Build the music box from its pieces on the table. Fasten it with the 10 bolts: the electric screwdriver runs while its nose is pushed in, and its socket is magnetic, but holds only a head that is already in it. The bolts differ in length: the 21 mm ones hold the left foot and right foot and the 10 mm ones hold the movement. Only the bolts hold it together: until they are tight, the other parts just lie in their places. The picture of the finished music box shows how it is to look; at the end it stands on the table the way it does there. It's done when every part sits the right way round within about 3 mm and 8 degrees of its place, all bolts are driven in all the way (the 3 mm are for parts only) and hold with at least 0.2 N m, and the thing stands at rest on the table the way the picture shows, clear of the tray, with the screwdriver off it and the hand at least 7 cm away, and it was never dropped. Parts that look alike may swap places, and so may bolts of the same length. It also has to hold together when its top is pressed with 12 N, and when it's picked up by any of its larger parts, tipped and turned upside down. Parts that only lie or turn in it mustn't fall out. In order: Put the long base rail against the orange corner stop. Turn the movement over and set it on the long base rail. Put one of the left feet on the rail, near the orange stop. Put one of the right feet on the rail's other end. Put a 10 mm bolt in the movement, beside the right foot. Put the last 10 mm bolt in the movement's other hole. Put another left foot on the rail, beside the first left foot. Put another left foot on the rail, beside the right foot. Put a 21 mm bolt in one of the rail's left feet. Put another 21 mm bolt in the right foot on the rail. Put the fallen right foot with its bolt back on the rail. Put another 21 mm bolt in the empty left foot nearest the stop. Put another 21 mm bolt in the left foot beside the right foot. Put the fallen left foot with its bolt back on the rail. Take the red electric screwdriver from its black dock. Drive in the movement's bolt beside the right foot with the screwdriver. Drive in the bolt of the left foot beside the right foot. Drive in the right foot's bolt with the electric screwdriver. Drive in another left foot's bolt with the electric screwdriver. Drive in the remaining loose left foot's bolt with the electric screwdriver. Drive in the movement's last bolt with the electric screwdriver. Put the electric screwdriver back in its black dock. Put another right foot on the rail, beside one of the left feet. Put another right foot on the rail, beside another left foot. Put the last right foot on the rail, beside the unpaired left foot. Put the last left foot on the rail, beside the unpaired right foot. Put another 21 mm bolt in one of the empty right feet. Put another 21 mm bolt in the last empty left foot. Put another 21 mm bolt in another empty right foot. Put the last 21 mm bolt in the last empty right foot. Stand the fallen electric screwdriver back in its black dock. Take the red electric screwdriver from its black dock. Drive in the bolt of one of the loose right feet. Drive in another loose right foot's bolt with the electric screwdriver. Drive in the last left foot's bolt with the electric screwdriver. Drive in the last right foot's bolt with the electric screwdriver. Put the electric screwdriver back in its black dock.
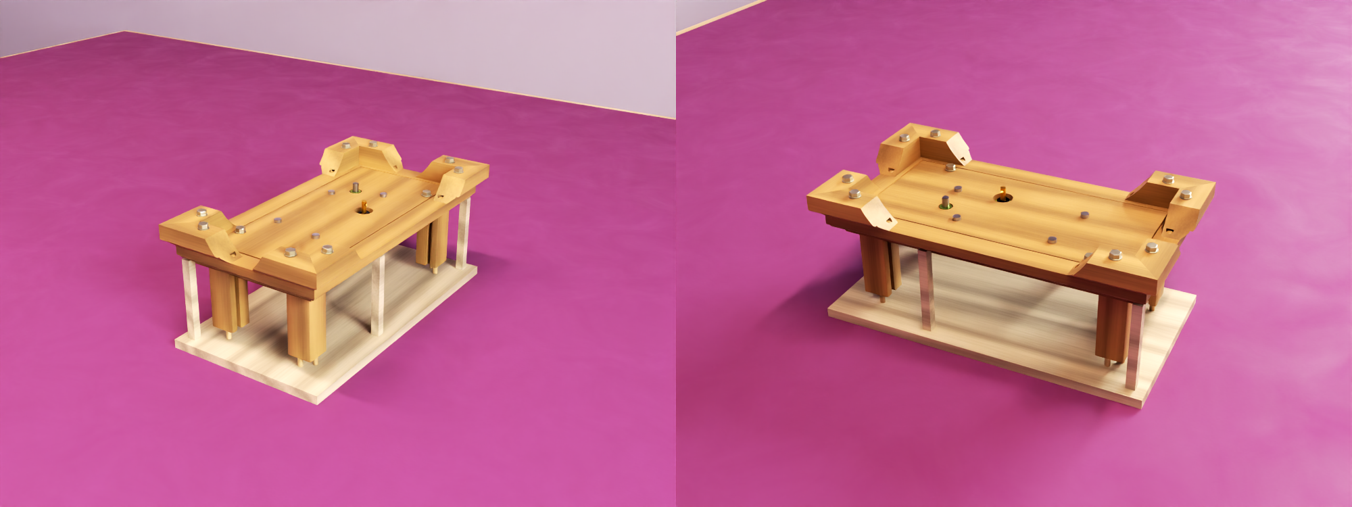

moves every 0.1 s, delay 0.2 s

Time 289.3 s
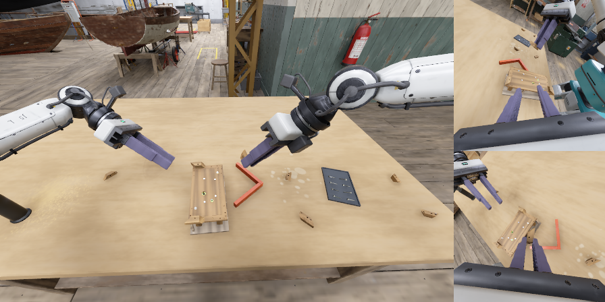C543 R509582322452587515581537545016e598499276 L452587327574564479518450415042e377544270

R484514510493510487500 L457516509500495518500
R485513511493510486500 L456516509500495517500
R485513510494510486500 L456516509501494517500
R484513509495510487500 L456515509501494517500
R486514509495510487500 L456514509502494517500e498490498
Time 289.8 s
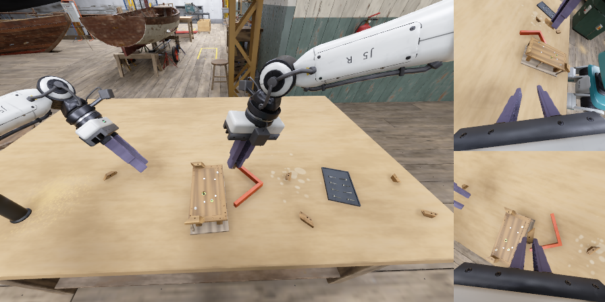C543 R501589328478597506595520524016e570496287 L428596332552584485541460418042e376539269

R488514508496509488500e456512508 L456516509502494517500
R491514505498506492500 L456516509502494517500e498495498
R495514503499503496500e487518506 L456516508502494517500
R498509502500501498500 L457513509504493517500
R499508500 L458515508504493516500
